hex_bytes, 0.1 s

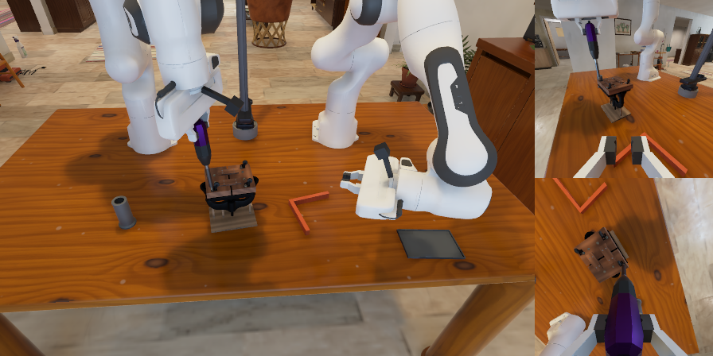R -142 340 584, 6 100 4, -33 6 -94, 32. L 195 471 579, -93 8 35, 36 0 93, 15. Camera 669, 1 63 78, 100 -1 0

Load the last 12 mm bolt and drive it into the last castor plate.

800800811800800800B49800800800800800800CF3
